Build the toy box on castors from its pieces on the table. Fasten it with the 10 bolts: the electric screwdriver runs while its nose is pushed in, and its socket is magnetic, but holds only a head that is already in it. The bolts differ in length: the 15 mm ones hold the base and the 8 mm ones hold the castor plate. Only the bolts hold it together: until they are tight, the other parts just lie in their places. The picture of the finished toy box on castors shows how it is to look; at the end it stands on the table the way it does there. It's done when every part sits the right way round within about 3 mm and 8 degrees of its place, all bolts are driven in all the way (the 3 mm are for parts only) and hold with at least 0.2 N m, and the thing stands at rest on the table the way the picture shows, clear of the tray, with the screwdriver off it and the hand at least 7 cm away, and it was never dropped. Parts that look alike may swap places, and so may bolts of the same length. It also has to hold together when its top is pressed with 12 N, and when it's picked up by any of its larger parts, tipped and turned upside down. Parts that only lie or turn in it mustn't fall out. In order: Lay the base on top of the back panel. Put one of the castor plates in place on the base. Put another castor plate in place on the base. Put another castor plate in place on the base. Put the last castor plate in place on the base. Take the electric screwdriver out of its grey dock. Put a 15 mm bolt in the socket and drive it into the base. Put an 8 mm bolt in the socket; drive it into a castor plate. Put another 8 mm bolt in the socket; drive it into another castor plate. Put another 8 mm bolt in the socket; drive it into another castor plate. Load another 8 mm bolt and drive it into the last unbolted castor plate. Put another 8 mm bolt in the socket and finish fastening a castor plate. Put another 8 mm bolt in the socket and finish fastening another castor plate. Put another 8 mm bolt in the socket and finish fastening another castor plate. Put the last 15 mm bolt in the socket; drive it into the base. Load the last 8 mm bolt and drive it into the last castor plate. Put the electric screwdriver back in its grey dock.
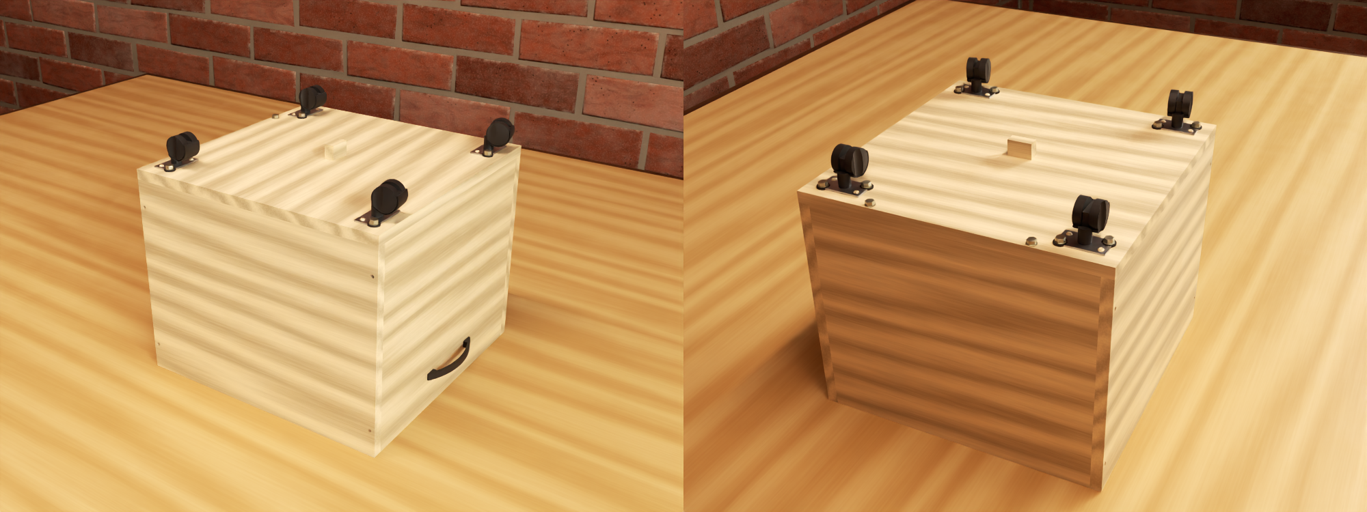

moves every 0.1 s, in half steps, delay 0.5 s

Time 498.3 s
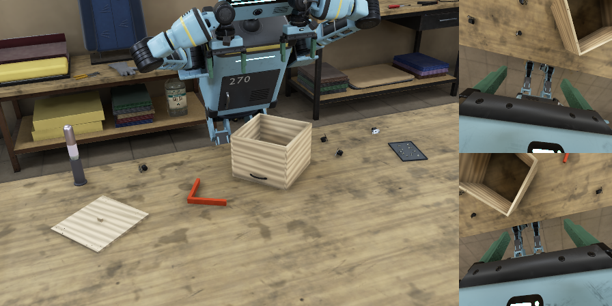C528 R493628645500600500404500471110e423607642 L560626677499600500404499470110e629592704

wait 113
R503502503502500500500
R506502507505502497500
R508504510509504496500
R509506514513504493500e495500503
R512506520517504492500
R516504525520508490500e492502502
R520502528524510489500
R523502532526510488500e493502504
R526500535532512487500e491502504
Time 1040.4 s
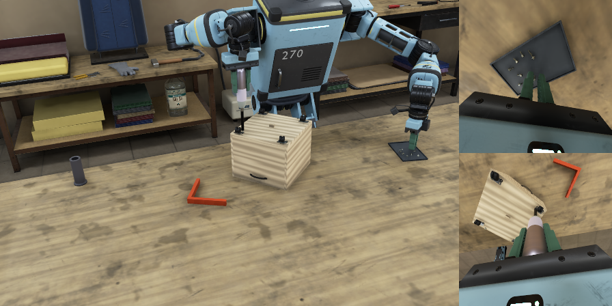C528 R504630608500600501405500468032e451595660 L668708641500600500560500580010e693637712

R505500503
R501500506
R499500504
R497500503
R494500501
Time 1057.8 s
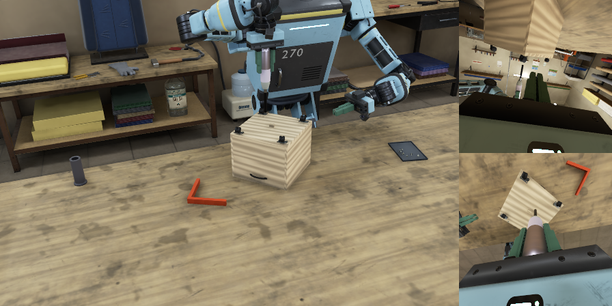C528 R530616614500600500405500468032e467586650 L587662627410516459541501409002e674663716

R601508524
R599500524e581484489
R595494525
R591494524
R576502521
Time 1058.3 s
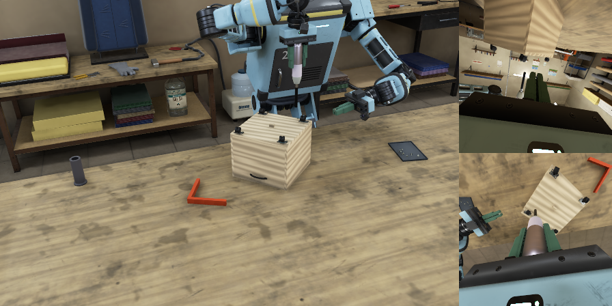C528 R557616620500600500405500468032e486581643 L587661627410516459541500409002e674663716

R557504517
R535506511
R521506504
R510506500
R504506501
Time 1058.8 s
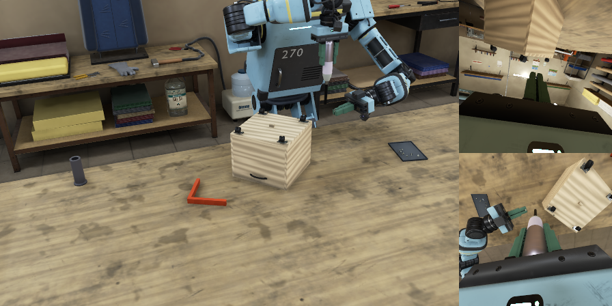C528 R582616626499600500405499468032e508578641 L587662627410516459541501409002e674663716

R500506502
hold
hold
R500500500
hold
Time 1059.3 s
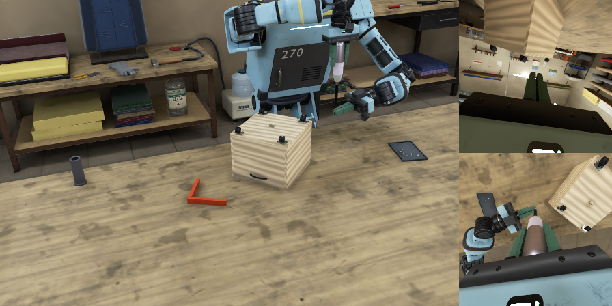C528 R588618628500600500405500468032e513579641 L587661627410516459541500409002e674663716

hold
hold
hold
hold
hold
hold
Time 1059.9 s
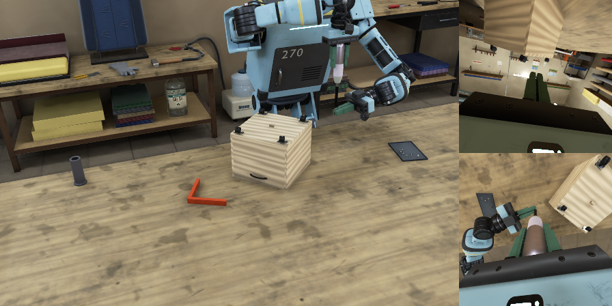C528 R588619628500600500405500468032e513580641 L587661627410516459541500409002e674663716

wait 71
R498500500
R498504500e496496501
R498506500
R500506500 L500498500
R502506502
R500508502
R500506500
R500504500
R500506500
R500508502
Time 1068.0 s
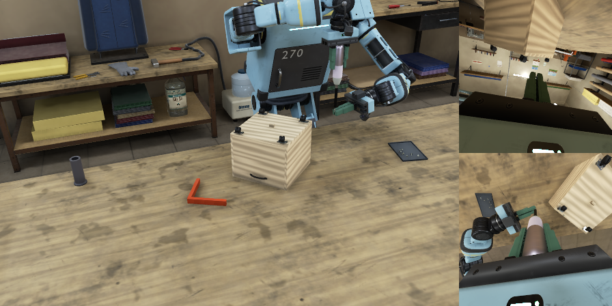C528 R588621628500600500405500468032e513580640 L587661627410516459541500409002e674663716

R500510502
R500512500
R500512500
R500510500
hold
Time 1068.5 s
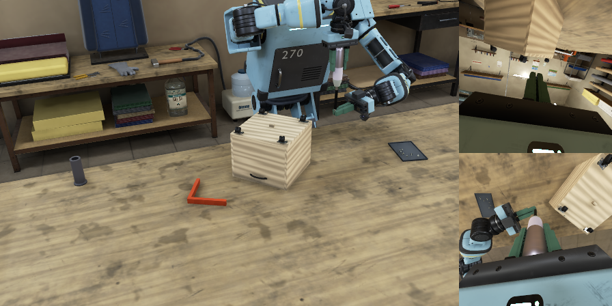C528 R588622628500600500405500468032e513581640 L587662627410517459541501409002e675663716

R500504502 L500492500498500502500
R500500502
R500498502
R502498502
hold
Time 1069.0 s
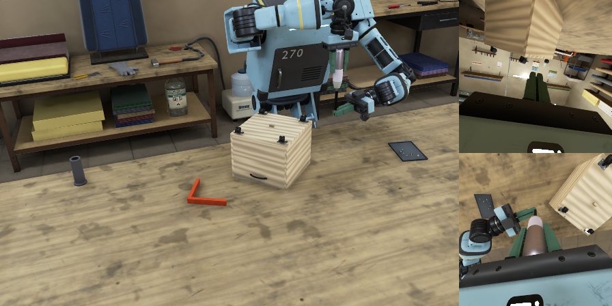C528 R588624628500600499405499468032e513581640 L587662627410518460541501409002e675663716

hold
L498500500
hold
hold
hold
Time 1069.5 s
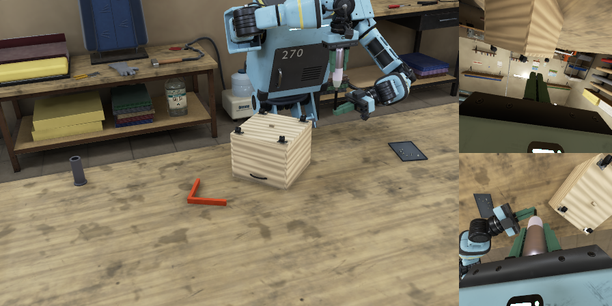C528 R588622628499600499405499468032e513581640 L587661627410516459541500409002e675663716

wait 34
L500500500500500500514
L500500500500500500511
R500500500
hold
R500492500 L504502501
R500482500 L520506508
R491472498 L535512511492502493500
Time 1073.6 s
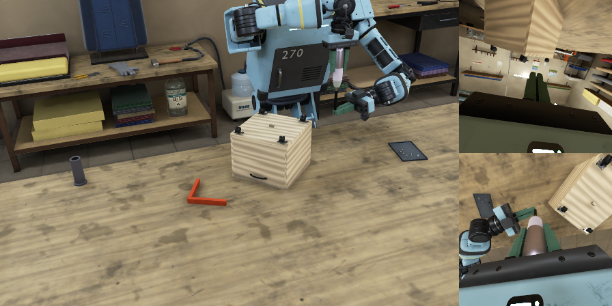C528 R588623628499600500405499468032e513581640 L587661627410516459541500409013e675663716

R469472496 L541518512470508476500
R444478496 L541520510448514458500
R419490495e423496504 L544526505433522447500
R409502495 L546528503428528440500e527482500
R422520500 L546530505428532438500
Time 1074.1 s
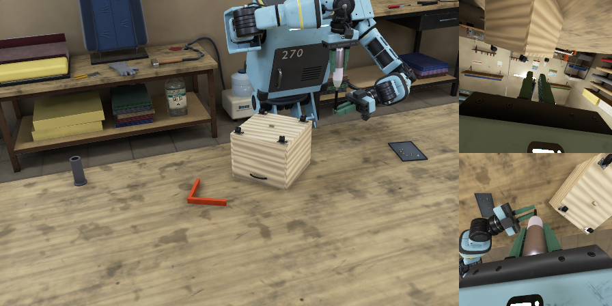C528 R588621628500600500405500468032e512580640 L590662628410516459541500409013e676663718

R449524503 L547520502428538440500
R478540501 L550538504432542441500
R498528498 L553528499431546443497
R502520500 L553528499435550442507
R500514502 L551528501437552444500
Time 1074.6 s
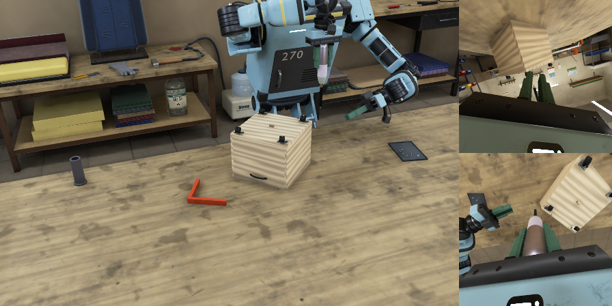C528 R569619627500600500405500468032e493580642 L602668630414535462510439422013e683659720

R498510502 L549526502439558445500e517472494
R500506500 L550526504441562445500
L552524503444566447500
R500500500 L550528506448568448500
L549526502450572449500
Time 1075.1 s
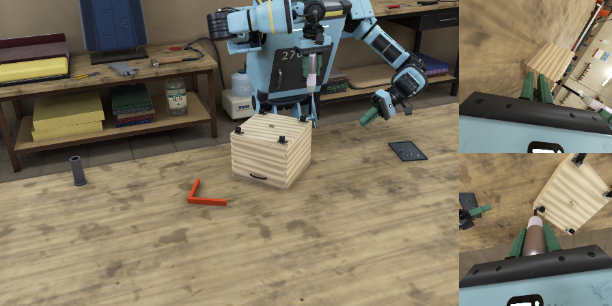C528 R565627627500600500405500468032e490584641 L616676630425556466446418482010e687654719

R500498502 L549526500455576452500
L549528500457578454500
L549528502461580453500
R500498500 L552526503464584455500e505474487
L552522503469588458500
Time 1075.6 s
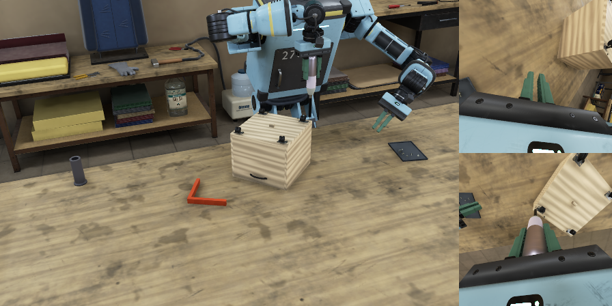C528 R565628627500600500405500468032e490585641 L629684631439575473428463558010e690648717

L554522503473588459500
L552524503478590462500
L552522505480592463500
L552522503484594464500
L550524504489594468500
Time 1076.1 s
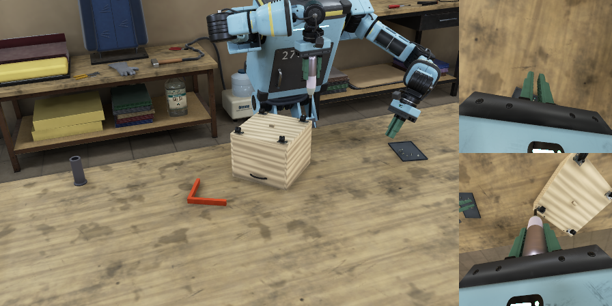C528 R565628627500600500405500468032e490584641 L643691631458589482487514598010e692642714

L547522502493594469500
L550522504498594472500e498480482
L547522502501588475500
L537526502502570481500
L525526503501548487500
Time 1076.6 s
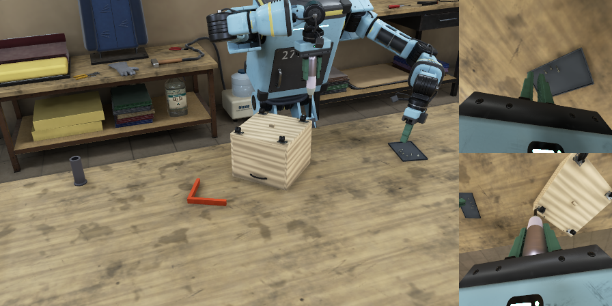C528 R565628627500600500405500468032e490585641 L657697632479597491571521567010e691638710

L513524503501524494500
L505522503
L502514500
L500508500
hold
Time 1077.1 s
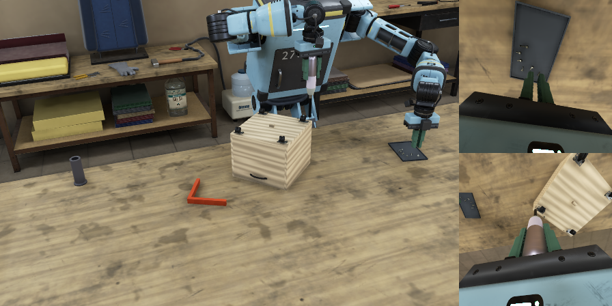C528 R565628627500600500405500468032e490585641 L669704633498600499600502498010e690636707

hold
hold
hold
hold
hold
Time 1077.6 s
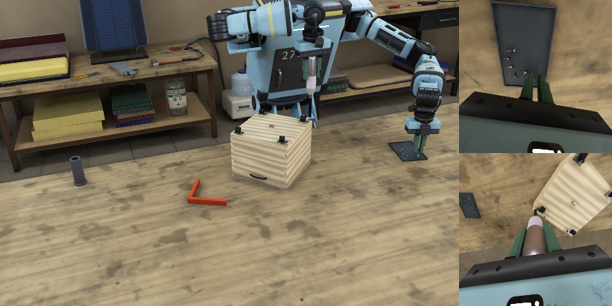C528 R565628627500600500405500468032e490585641 L670708633500600500600500492010e689637707

hold
hold
hold
hold
hold
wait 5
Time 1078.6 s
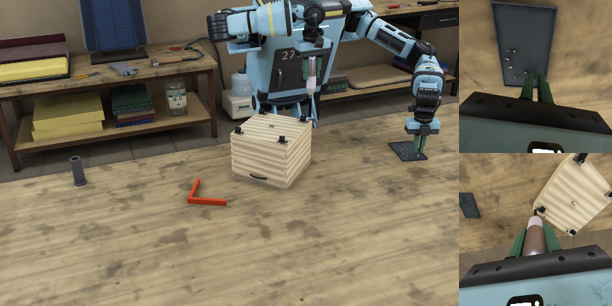C528 R565628627500600500405500468032e490585641 L670708633500600500600500492010e689637707

hold
hold
hold
hold
hold
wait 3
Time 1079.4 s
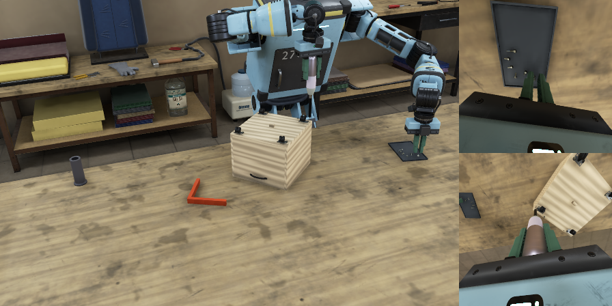C528 R565628627500600500405500468032e490585641 L670708633500600500600500492010e689637707

hold
hold
hold
hold
hold
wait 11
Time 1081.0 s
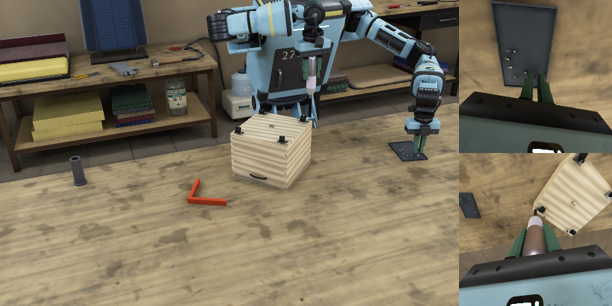C528 R565628627500600500405500468032e490585641 L670708633500600500600500492010e689637707

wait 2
R496500501
R492502500
R492502500
R494502499
R496502501
R498504500
hold
R500502500
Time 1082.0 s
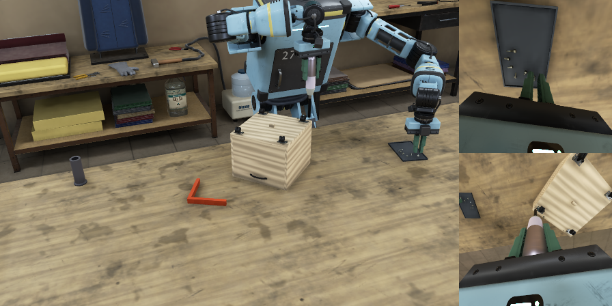C528 R564629627500600500405500468032e489585641 L670708633500600500600500492010e689637707

R500502500
hold
R500500502
hold
hold
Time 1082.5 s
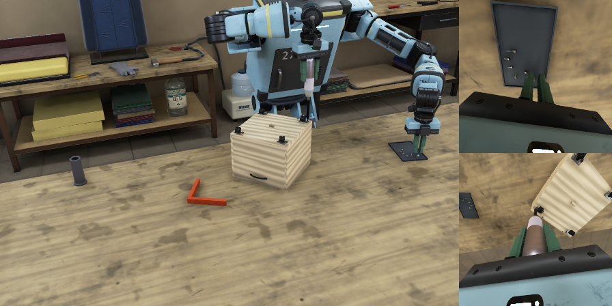C528 R563630627500600500405500468032e488586641 L670708633500600500600500492010e689637707

R500498502
hold
R500500502
R500500500
R502500498
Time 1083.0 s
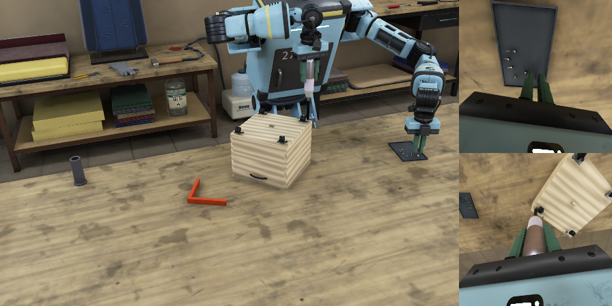C528 R563631627500600500405500468032e488586641 L670708633500600500600500492010e689637707

R502500498
R500500500
hold
hold
hold
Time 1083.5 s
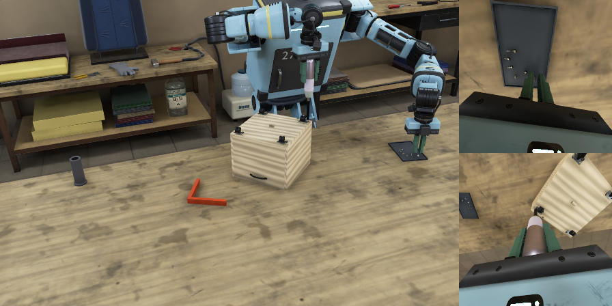C528 R563631627500600500405500468032e488586641 L670708633500600500600500492010e689637707

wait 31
R500500502
R500504502 L500502502
R500506500 L500504502
R502510500 L500506502
R502512500 L500508500
R500512500 L502508500
